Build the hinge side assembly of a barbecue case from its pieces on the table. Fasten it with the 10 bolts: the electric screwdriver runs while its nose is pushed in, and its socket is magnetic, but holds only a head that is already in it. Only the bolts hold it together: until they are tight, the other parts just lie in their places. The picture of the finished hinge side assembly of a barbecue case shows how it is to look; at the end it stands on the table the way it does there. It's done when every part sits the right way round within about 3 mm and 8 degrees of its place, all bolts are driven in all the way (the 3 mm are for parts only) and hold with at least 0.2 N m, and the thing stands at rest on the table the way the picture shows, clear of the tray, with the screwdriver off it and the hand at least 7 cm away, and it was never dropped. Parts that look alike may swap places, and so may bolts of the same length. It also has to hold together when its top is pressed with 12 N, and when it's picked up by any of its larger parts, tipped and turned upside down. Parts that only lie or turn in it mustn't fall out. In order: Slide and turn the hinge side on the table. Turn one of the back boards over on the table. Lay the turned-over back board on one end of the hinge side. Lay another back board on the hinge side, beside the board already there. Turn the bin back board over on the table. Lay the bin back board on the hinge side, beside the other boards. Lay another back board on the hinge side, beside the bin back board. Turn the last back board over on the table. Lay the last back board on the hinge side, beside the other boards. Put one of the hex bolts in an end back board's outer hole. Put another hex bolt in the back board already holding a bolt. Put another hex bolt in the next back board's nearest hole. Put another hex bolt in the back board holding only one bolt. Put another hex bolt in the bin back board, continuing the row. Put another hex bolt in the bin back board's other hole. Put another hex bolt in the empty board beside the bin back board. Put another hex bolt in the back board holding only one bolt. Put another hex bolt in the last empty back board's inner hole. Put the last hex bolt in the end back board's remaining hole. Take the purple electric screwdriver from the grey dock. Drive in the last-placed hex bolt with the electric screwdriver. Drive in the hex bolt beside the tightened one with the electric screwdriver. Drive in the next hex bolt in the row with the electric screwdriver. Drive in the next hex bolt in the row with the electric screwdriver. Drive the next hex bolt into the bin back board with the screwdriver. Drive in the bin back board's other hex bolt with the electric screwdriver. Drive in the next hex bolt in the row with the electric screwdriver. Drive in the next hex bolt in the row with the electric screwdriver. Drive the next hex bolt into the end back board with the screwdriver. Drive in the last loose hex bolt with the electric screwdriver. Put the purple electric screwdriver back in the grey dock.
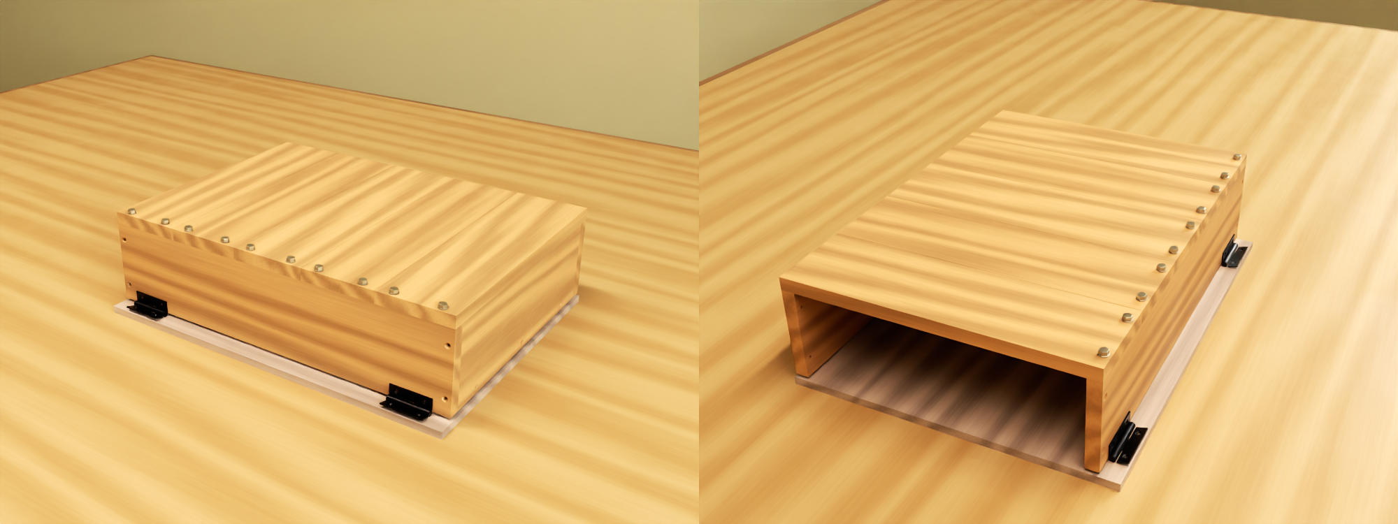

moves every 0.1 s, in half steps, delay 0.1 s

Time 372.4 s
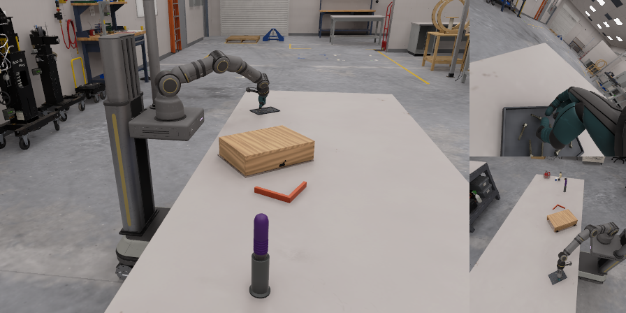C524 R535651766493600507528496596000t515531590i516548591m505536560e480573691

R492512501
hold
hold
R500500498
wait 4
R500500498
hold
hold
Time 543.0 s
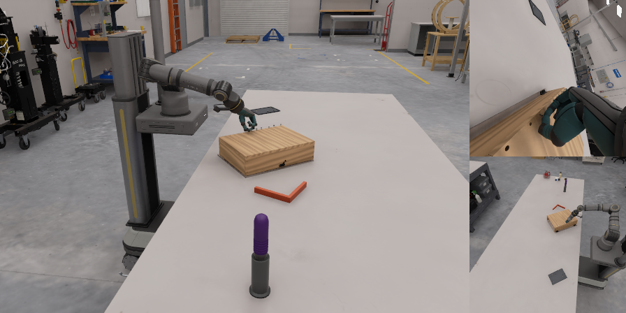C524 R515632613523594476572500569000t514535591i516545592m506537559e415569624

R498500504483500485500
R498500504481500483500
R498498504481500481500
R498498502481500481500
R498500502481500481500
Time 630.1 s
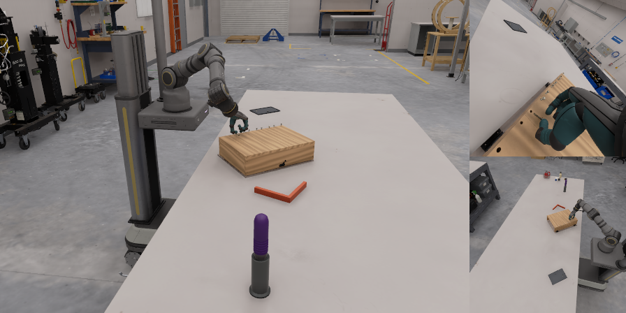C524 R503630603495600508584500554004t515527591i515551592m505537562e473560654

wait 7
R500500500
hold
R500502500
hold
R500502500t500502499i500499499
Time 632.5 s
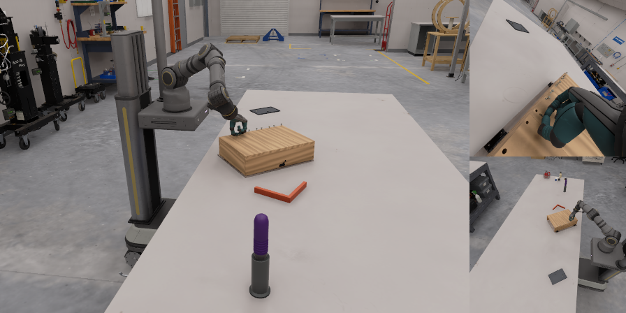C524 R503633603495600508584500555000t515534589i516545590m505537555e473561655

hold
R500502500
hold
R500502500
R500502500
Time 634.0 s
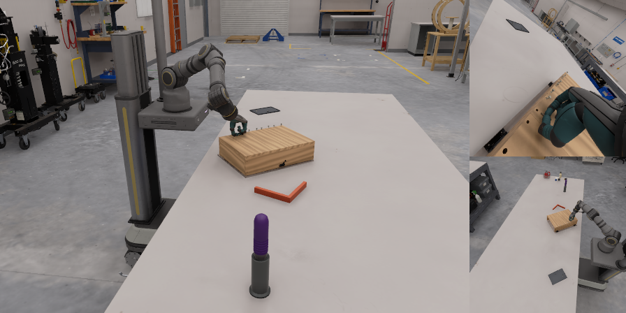C524 R503633603495600508584500555000t515535589i516544590m505538554e474561654

hold
Rt500502499i500498500
Re488488493
R500500500
R500496500
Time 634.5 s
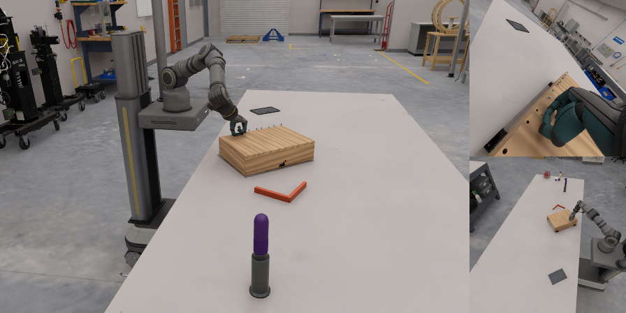C524 R503633603494600508583500555000t514535589i516543590m505538554e473560654

R500492500
R500484500
R500478500t501503499i500498499
R500474500
R500476500
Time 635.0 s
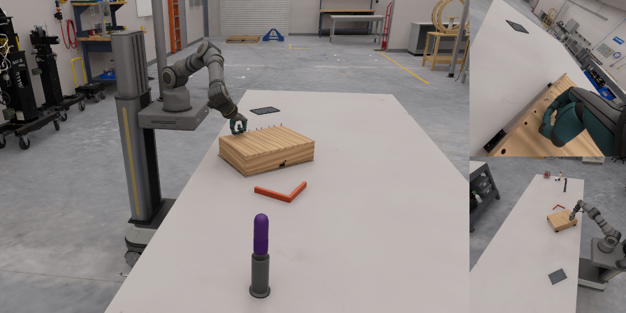C524 R502631603495600508584500555000t514535590i516543590m505538554e472558654

hold
hold
hold
hold
hold
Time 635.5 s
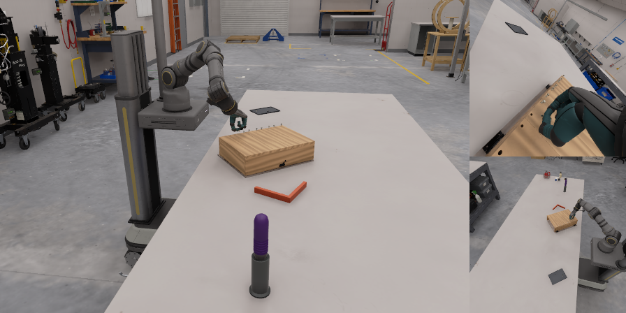C524 R502628603495600508584500555000t514536590i516543590m505538554e471557655

hold
hold
hold
hold
hold
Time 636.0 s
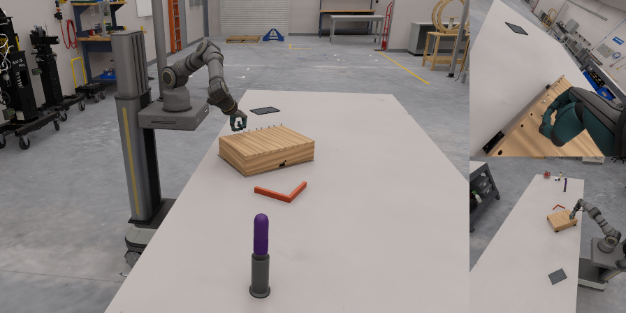C524 R502628603495600508584500555000t514536590i516543590m505538554e471557655

hold
hold
hold
hold
hold
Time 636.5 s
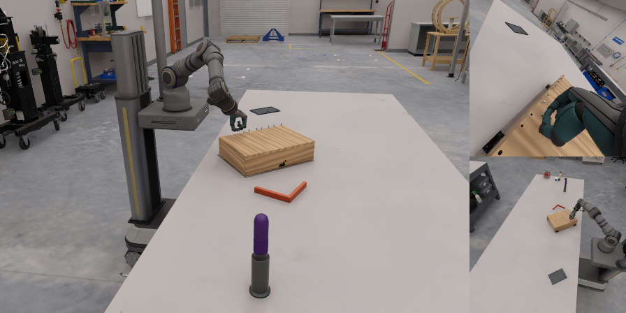C524 R502628603495600508584500555000t514536590i516543590m505538554e471557655

hold
hold
hold
R502498500498500500500
R500498502492500495500i500499500
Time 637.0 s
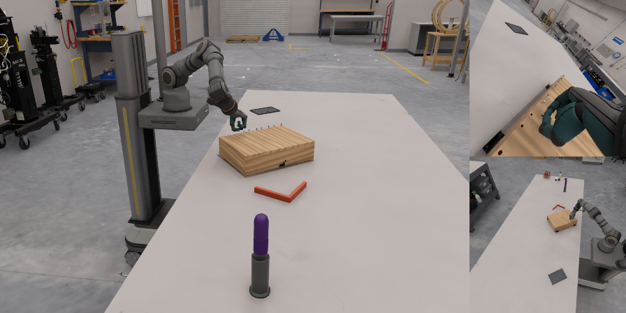C524 R502628603495600508584500555000t514536590i516543590m505538554e471557655

R500496504487498489500t500501499m500500501
R498494506479498483500
R498492506471498480500m500499502
R498492506467498478500
R497492508465498478500
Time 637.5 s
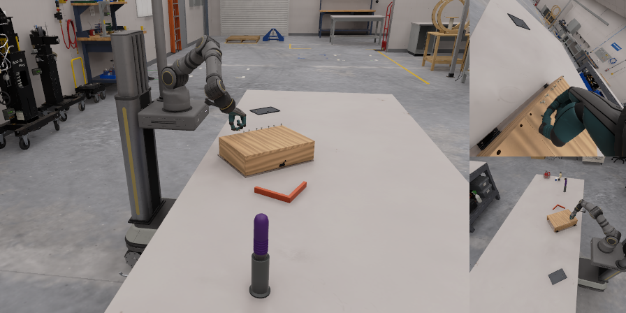C524 R503627603504600496583499556000t514535590i516543590m505537555e470551659

R497494508467498478500m500500501
R495494508467498478500
R496498506469498480500m500500501
R496500506473498480500
R498504506477498484500t501501500
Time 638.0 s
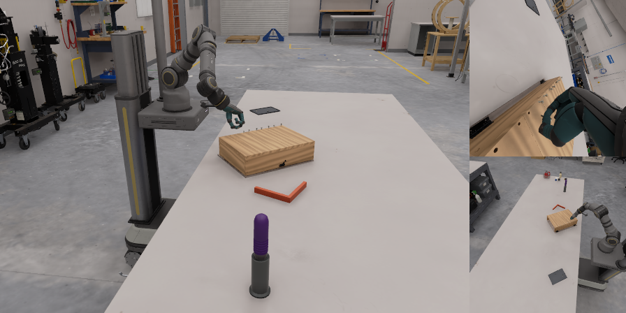C524 R502626604521593470582500557000t514535590i516542590m505537557e466542667

R500506504481498487500
R502514502487498491500
R500524502492500493500
R500522500
hold
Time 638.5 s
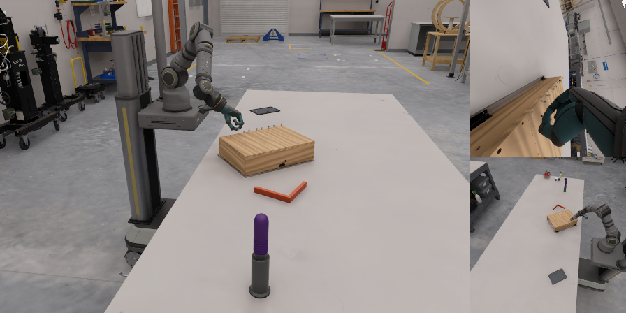C524 R502629605530586458581500558000t515536590i516542591m505537557e464540668

R500502500
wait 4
Rm500500501
hold
hold
hold
Rt500502499
hold
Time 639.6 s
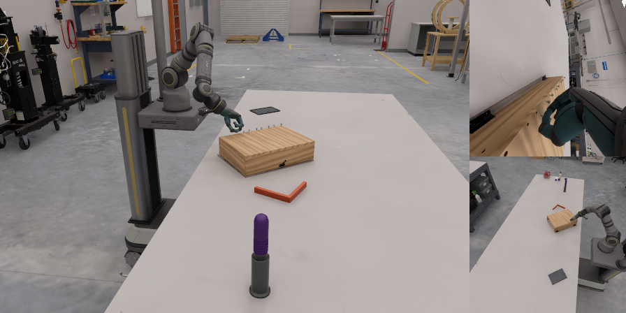C524 R502630605530585458582500558000t515536590i516542591m505536558e464540668

hold
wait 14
R500500500506500504500t500501499
R500502500515500511500
R500502498525500520500t500501500i500500501
R500504498531500524500m500500501
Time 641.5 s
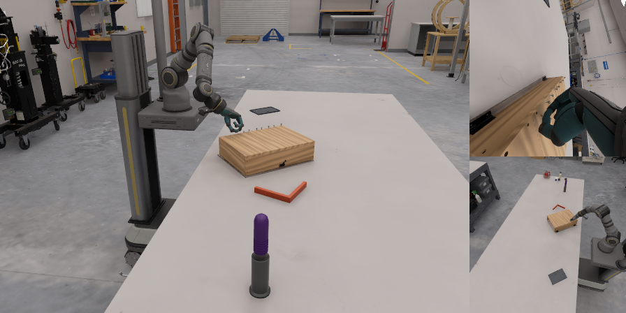C524 R502630605528587461582500558000t515536590i516543591m505536558e465541667

R498504498529500520500
R498506500517500513500
R500504500508500505500m500500501
R500504502
hold
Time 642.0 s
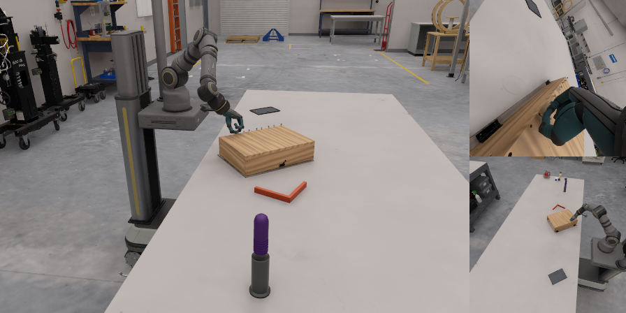C524 R501632605516596477582500558000t515536591i516542591m505536559e468545664

R500502502
R500502500
R500502500
hold
hold
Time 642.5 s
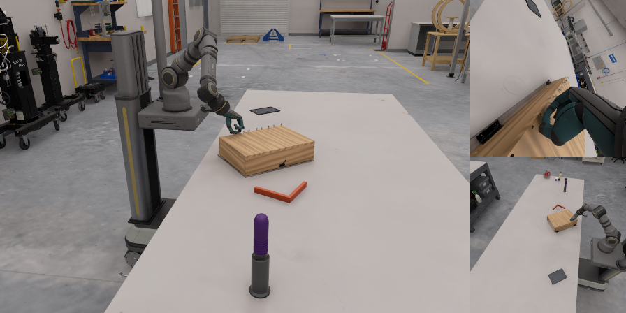C524 R501632605517596477582500558000t515536591i516542591m505536559e468545664

R500500502498500500500
R500500502496500498500
R500500502490500493500
R500500502487500491500
R500498502483500487500
R498498502481500487500
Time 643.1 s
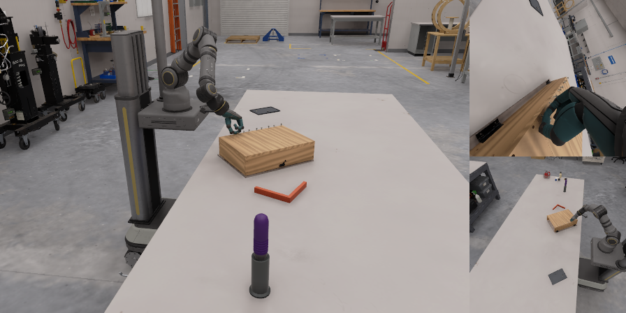C524 R501632606520594472582500558000t515536591i516542591m505536559e467544665

R498500504479500485500
R498500504479500485500
R498500504477500484500
R498500502477500484500
R498500502477500484500
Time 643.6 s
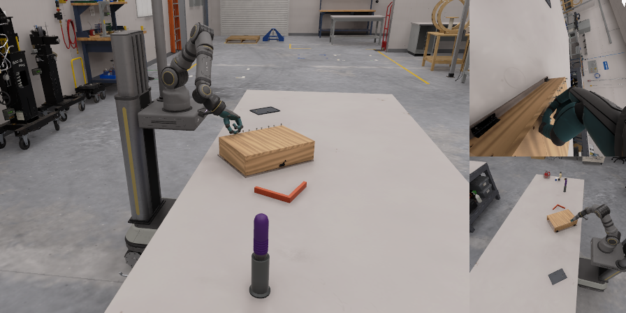C524 R501632606530585457582500558000t515536591i516542591m505536559e464540667

R498500502479500483500
R498500502479500483500
R500500502477500482500
R500500502477500484500
R500502502477500484500
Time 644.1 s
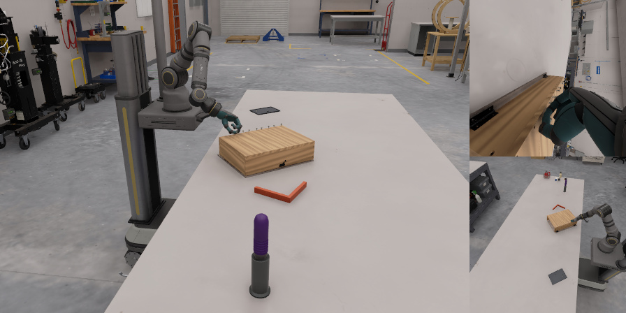C524 R501632606540572443582500558000t515536591i516543591m505536559e462539668

R498502502477500484500
R498502502477500484500
R498502502479500485500
R500502502481500485500
R500502502483500487500
